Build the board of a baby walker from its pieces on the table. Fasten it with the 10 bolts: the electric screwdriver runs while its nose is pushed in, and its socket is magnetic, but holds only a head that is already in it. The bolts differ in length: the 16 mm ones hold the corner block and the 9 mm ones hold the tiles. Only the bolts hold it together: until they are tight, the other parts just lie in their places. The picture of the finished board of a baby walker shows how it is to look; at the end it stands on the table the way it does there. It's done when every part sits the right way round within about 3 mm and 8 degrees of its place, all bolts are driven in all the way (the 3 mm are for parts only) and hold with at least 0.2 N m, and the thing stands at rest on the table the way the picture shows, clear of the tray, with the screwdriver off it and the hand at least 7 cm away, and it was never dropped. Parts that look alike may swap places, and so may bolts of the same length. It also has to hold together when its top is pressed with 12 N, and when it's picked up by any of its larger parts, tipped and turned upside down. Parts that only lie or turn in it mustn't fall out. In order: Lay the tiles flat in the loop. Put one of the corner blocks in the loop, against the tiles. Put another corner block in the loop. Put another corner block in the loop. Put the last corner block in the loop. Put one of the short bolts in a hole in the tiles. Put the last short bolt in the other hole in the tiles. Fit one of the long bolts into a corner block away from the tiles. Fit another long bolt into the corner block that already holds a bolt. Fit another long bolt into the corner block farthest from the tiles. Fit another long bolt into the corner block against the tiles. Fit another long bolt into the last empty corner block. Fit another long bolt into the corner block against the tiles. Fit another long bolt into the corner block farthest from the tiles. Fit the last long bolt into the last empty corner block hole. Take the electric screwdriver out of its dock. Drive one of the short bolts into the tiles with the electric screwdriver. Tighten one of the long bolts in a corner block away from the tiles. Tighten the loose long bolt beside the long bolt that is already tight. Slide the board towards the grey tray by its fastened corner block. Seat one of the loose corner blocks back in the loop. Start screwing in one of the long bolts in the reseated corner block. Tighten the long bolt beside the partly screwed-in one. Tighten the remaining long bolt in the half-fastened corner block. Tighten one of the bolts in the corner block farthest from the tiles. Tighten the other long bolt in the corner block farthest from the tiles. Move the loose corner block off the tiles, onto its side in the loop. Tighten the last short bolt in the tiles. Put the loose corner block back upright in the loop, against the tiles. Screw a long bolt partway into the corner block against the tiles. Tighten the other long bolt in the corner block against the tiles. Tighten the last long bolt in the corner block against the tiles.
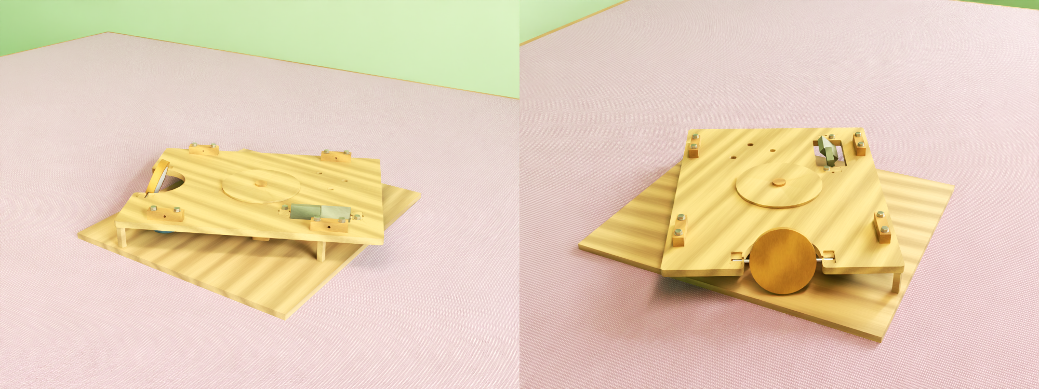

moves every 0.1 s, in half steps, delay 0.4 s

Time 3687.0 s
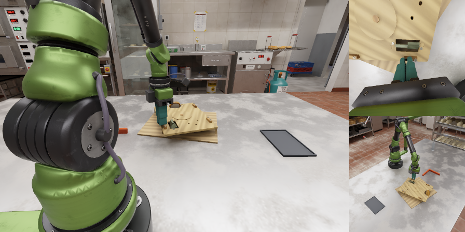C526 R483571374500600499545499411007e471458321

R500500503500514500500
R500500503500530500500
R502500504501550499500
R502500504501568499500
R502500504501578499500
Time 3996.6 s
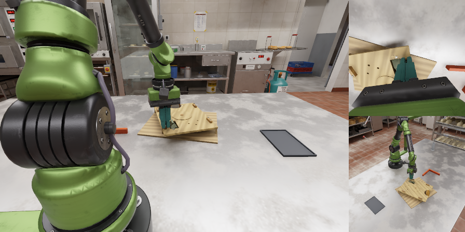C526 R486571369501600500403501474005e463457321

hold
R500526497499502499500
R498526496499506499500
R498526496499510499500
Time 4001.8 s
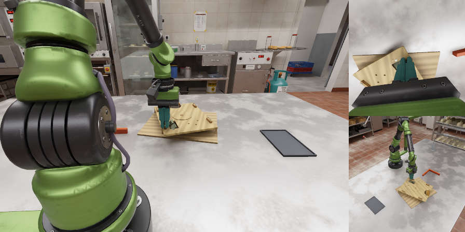C526 R486571369501600500400501509005e462457321

hold
hold
R500502500500504500500
R500502500500508500500
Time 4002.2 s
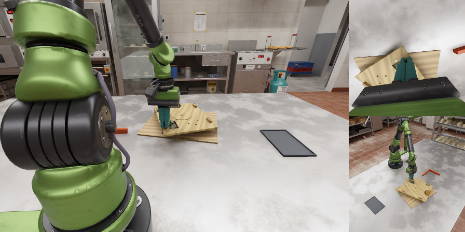C526 R486571369501600500401501513005e462457321

R500502500500510500500
R500502500500512500500
R500502500500510500500
hold
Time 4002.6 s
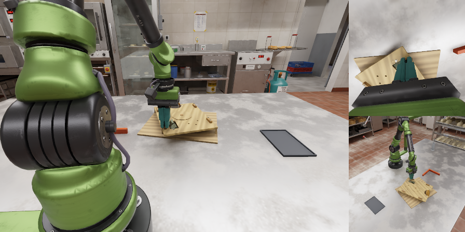C526 R486571369501600500401501514005e461457321

hold
R500502500500502500500
hold
hold
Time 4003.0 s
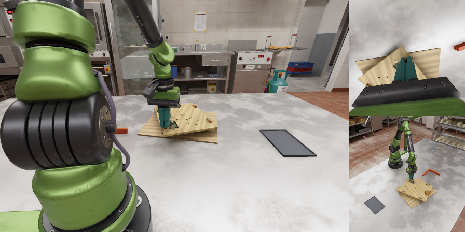C526 R486571369500600500402500521005e461457321

R500502500500504500500
R500502500500508500500
R500502500500510500500
R500502500500512500500
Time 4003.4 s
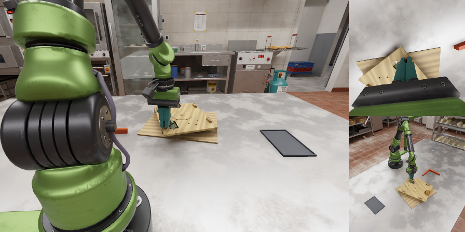C526 R486571369500600500402500521005e461457322

R501502499500510500500
hold
hold
hold
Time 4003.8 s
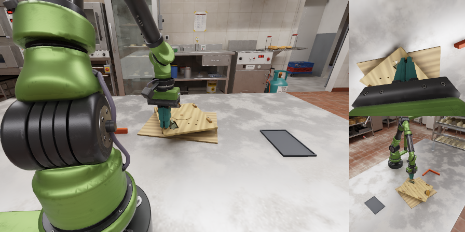C526 R486571369500600500403500525005e461457322

hold
hold
hold
hold
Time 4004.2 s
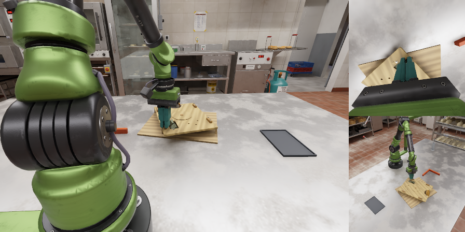C526 R486571369500600500404500529005e461457322

hold
hold
hold
hold
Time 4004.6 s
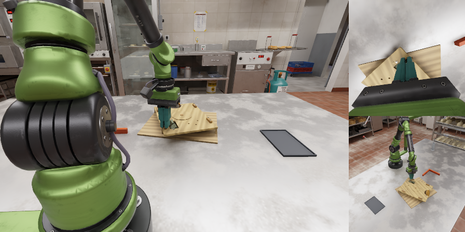C526 R486571369500600500404500529005e461457322

hold
hold
hold
hold
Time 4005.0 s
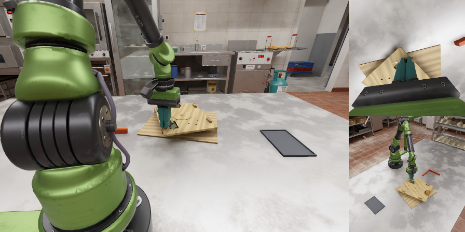C526 R486571369500600500404500529005e461457322

hold
hold
hold
hold
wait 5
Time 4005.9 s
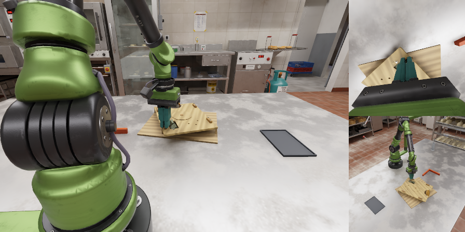C526 R486571369500600500404500529005e461457322

hold
hold
hold
R503502500
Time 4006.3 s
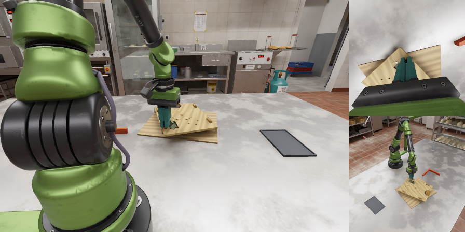C526 R486571369500600500404500529005e461457322

hold
R501500501
hold
hold
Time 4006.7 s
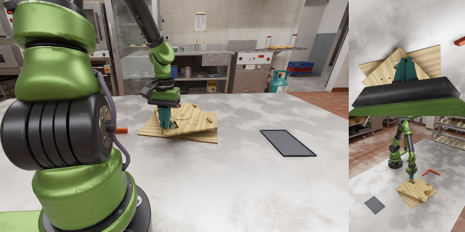C526 R486571369500600500404500529005e461457322

hold
hold
hold
hold
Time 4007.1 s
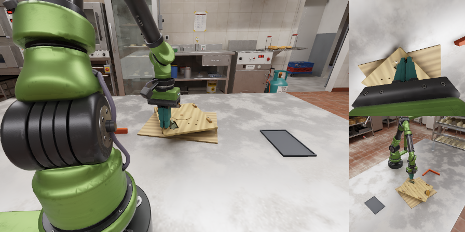C526 R486571369500600500404500529005e461457322

hold
R501500501501500499514
R501500501501500499506
hold
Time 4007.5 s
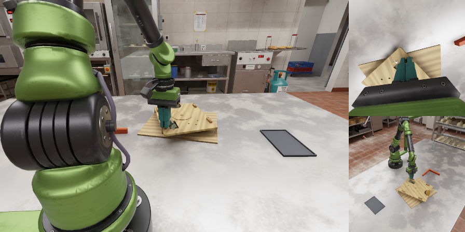C526 R486571369500600500404500529005e461457322

hold
hold
R500500500
hold
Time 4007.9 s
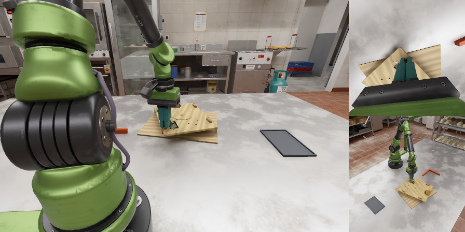C526 R486571369501600500404501529012e461457322

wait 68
R500500500500500500509
R500496500
R500492500
R500486500
R500482500499498499540
R502478504499494499540
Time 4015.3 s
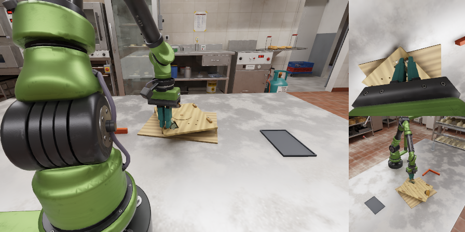C526 R487571369501600501404501529011e461457322

R505478510499488501540
R512478516499480501540
R516482518500472500531
R517484520500468500500
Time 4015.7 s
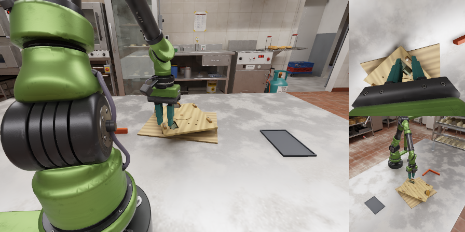C526 R487568369501600500404501529034e461456320

R515484522500466500500
R517486523500464500500
R517486523500466500500
R515486519499470501500
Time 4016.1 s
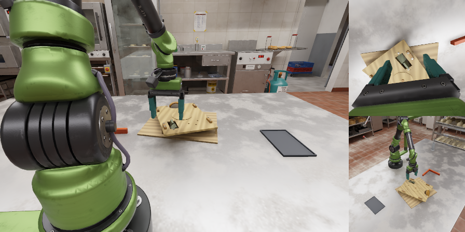C526 R489564372501600500401501515092e462456319

R512486516500476500500
R508490512500482500500
R505494507500490500500
R503498503500496500500
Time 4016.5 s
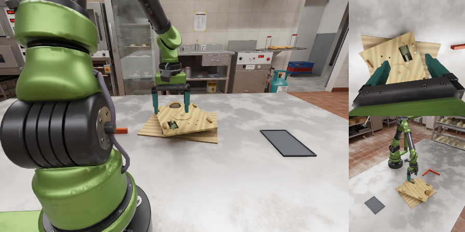C526 R492560377501600500401501490094e464457321

hold
R500500500
hold
hold
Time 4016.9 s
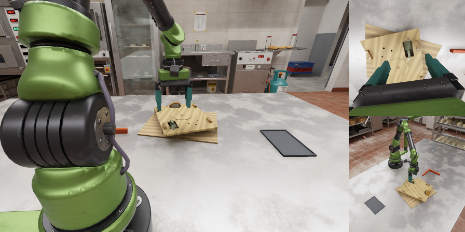C526 R494558380500600499403500476094e465458322

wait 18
R500496500
R501490496
R502480491
R505464486
R508450480
R510440474
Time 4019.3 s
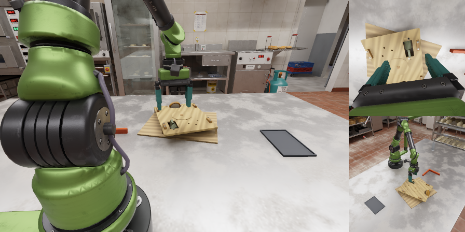C526 R494558380500600500403500476094e465458322

R511436470
R513436468
R513438468
R510444471
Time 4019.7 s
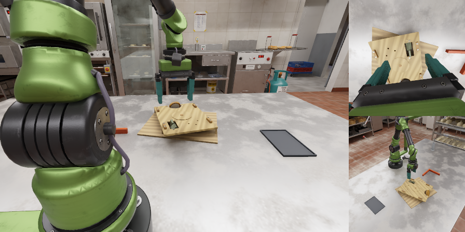C526 R495549376500600500403500476094e465455316

R507454477
R504468484
R501482490
R500492497
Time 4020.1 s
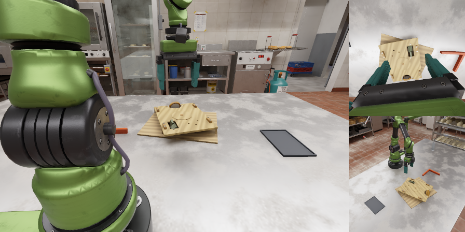C526 R498536370500600500403500476094e466452305

R500498500
hold
hold
hold
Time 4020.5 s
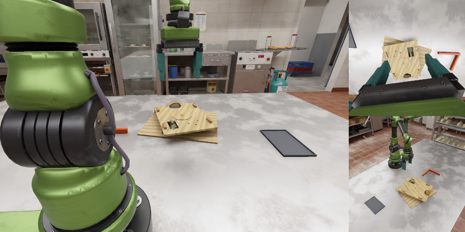C526 R499529367500600500403500476094e466451299

hold
hold
hold
hold
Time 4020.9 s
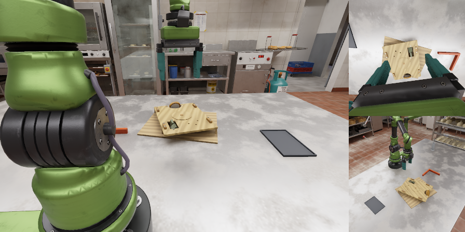C526 R499529367500600500403500476094e466451299

hold
hold
hold
hold
